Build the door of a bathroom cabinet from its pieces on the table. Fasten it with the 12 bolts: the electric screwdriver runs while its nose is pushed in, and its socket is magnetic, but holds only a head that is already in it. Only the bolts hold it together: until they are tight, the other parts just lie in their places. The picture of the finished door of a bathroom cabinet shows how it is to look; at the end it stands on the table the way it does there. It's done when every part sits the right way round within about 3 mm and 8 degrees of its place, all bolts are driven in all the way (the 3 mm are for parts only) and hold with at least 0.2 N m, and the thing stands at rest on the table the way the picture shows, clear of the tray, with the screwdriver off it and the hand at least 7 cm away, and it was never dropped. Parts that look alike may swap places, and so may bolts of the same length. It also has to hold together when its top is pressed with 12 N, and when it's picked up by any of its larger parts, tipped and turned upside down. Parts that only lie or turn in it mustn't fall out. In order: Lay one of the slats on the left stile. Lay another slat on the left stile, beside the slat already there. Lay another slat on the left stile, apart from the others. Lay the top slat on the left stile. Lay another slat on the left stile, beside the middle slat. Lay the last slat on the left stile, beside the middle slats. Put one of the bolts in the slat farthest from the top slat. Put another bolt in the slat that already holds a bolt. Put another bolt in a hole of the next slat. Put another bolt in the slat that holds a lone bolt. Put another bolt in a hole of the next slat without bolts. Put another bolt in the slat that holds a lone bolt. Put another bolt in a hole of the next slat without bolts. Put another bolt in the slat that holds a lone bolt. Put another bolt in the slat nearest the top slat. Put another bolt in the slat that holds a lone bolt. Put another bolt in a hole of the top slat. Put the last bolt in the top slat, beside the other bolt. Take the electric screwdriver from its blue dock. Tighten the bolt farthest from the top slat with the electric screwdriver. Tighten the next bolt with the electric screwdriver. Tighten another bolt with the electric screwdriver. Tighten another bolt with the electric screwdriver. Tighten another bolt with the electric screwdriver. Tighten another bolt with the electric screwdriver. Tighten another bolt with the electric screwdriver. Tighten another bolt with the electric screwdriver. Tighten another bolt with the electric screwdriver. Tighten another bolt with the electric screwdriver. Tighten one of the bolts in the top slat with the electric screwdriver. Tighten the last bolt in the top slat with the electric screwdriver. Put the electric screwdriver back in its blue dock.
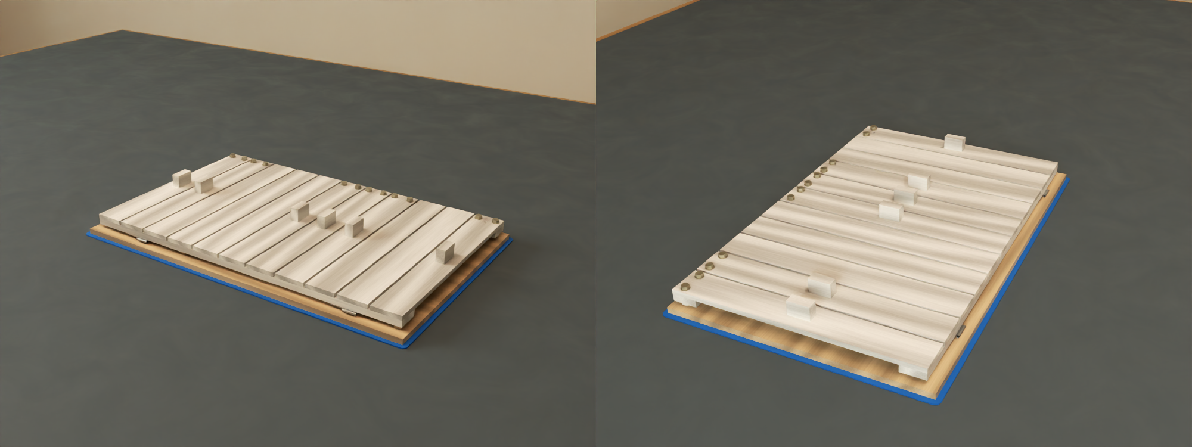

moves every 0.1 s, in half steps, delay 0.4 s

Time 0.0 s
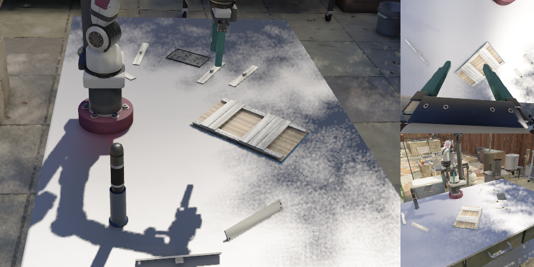C534 R521652575500600500488500599080

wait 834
R501502507500498500496
R500508518500494503500
R499516537502490506492
R501524557503484510500
R500532575502478512497
R502538587503474513500
R502540592503472513493
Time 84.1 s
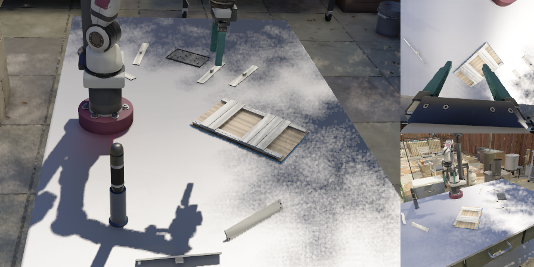C534 R521654580498600500484500599072

R498540595502472514500
R497540593500472513496
R500542594502472512500
R502542592501472510494
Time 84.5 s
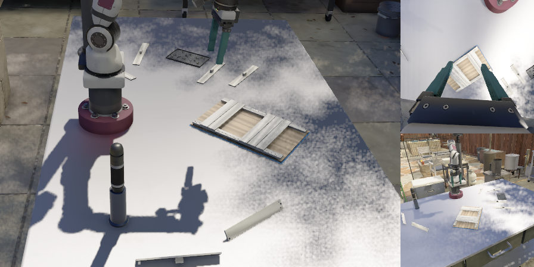C534 R521661597488599499467497594062

R503540591499472508500
R503540591501472507496
R504540593499474506500
R506540594498476504496
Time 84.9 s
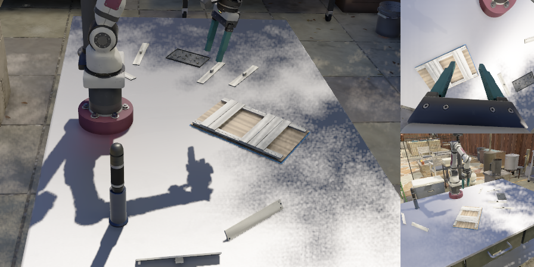C534 R521671619479597493446494584052

R507540596500476503500
R508542594500478500494
R507542593502480499500
R506542591503480497496
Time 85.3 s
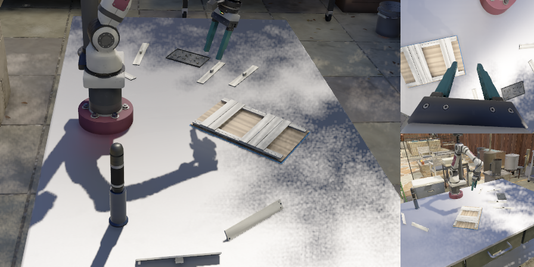C534 R522680639476596486431493572044

R506542594503482495500
R507540596503484495493
R508540597505484493500
R509542599506486492497
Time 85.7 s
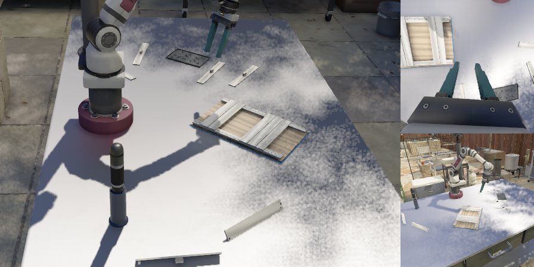C534 R523688656478596482422494562034

R510542596508486491500
R509546592509488490496
R508550585509490490500
R507556567509492492500
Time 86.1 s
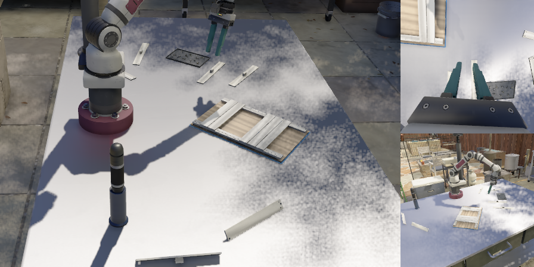C534 R524696677484597480415497552024

R504560546
R506556526505498496500
R505546512
R502530506
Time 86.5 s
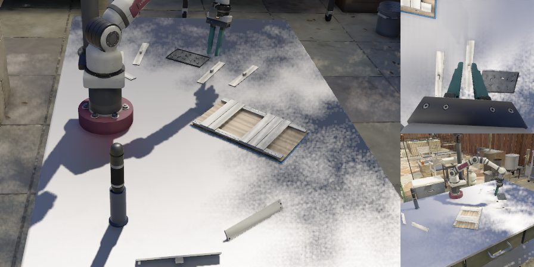C534 R526709695492598484411500545020

hold
hold
hold
hold
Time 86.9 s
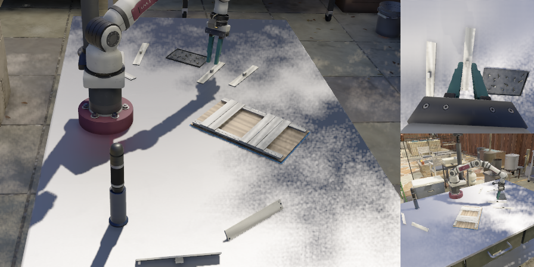C534 R526717697493599485410500544020

hold
hold
hold
hold
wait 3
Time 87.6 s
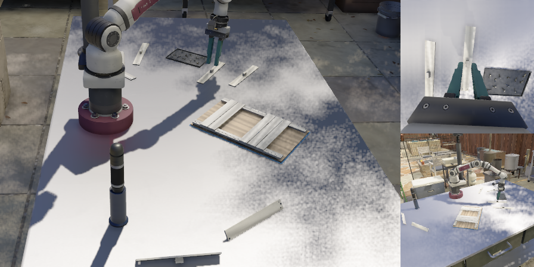C534 R526717697493599486410500544020

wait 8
R500504500
R501512502502500499500
R501520504
R501524504
R500522503
R500522500
R500516500
R501508502
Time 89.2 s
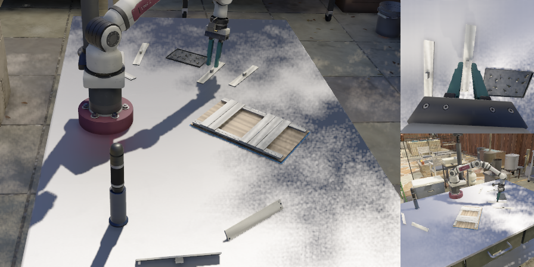C534 R526721698494599486410501544020

hold
hold
hold
hold
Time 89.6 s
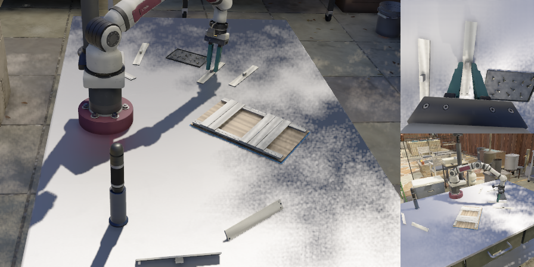C534 R526724698494599486410500544020

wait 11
R500500500500502500480
hold
hold
hold
hold
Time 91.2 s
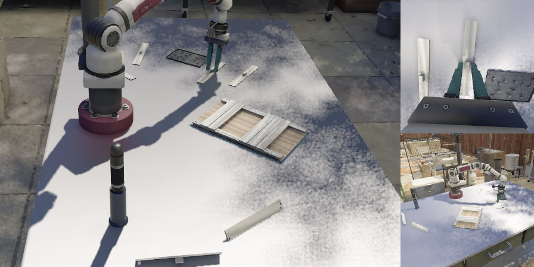C534 R526724698494599486411501545020

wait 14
R500494500
R500480500
R502462499
R502440496500502500500
R506432485498512501500
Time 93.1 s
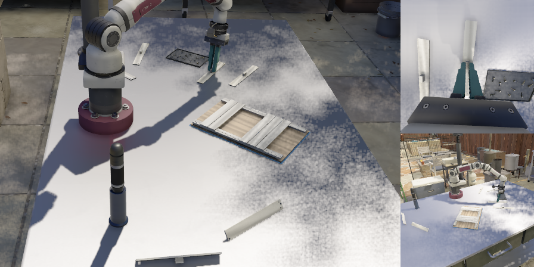C534 R526724698494599486411500545007

R516438460497532503500
R527454439494550502500
R532478426493560501500
R536494421493566501500
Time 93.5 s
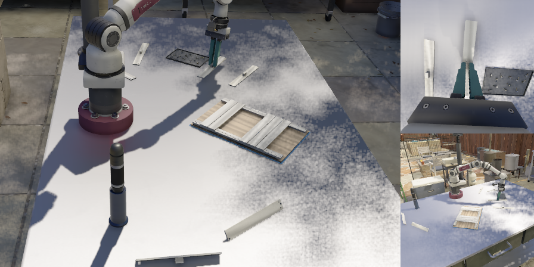C534 R527714697494599487411501546007

R539500418493568501500
R539502418493568501500
R539502418493566501500
R537500420492566499500
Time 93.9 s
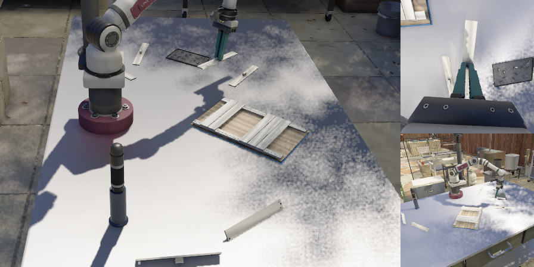C534 R533707684488598487435502576007

R538498421493566498500
R540498423493568498500
R540498423493566498500
R541498421493566498500
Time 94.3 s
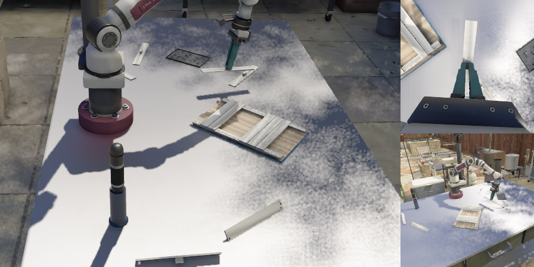C534 R542707664481598491485506599007

R541498421495566497500
R540500423495566497500
R540500423495566497500
R541500421496566495500
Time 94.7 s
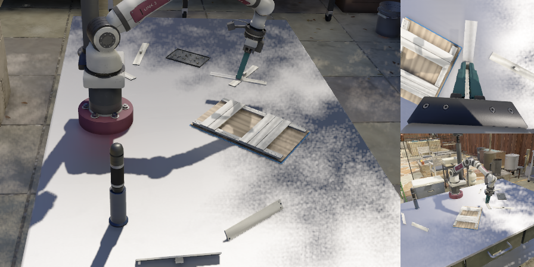C534 R549706650479598496529510595007

R543500420495566494500
R543500420495566494500
R544500419498568494500
R544500419498566494500
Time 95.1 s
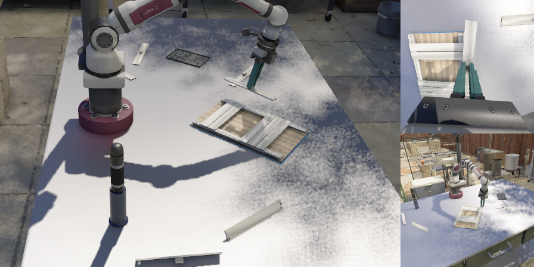C534 R558706631481598504575512565007

R546498418498566494500
R546498418498566491500
R547498416499566490500
R547504416499566490500
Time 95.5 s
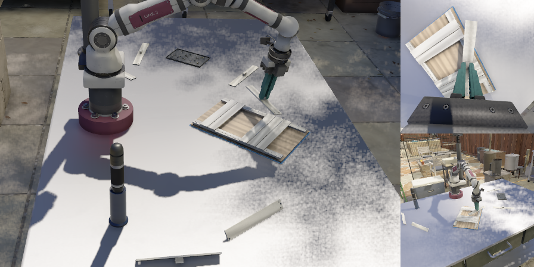C534 R566706616487599509596510526007

R547512419499562490500
R540526430499552490500
R528544453501532492500
R516552476501516494500
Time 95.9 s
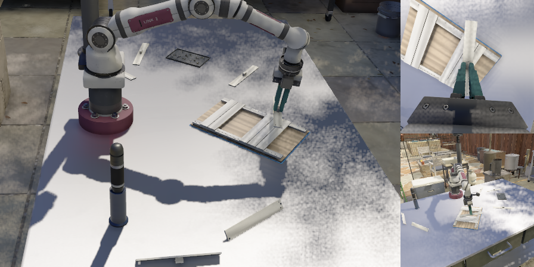C534 R576706598497599512597506477007

R509546492500506497500
R503532500499502498500
R501516502
hold
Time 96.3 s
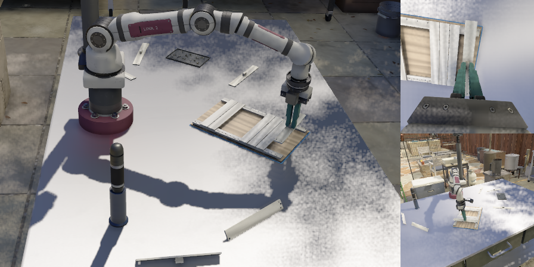C534 R583714586506599513585501447007

hold
hold
hold
hold
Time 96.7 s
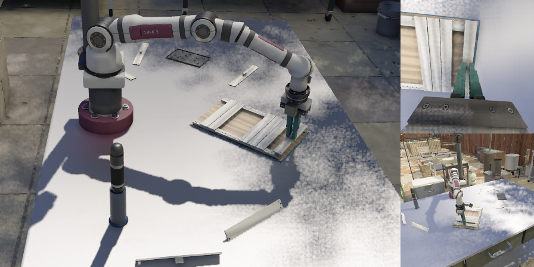C534 R583719585507599512584500446007

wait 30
R500504497502500499500
R500508497
R500510497
R502508499
R500506500
R500504500
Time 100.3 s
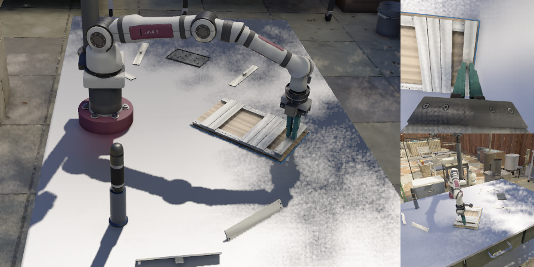C534 R583719585508599513584501446007

hold
R500502500
hold
hold
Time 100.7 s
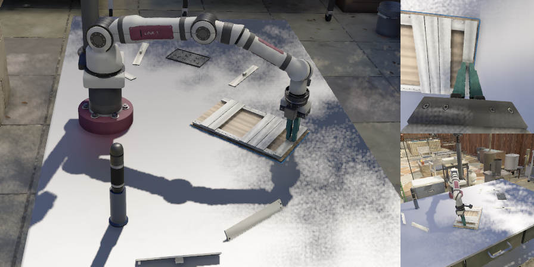C534 R583721585508599513584500446007

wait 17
R500502500500500500514
R500502500500500500513
hold
hold
hold
hold
hold
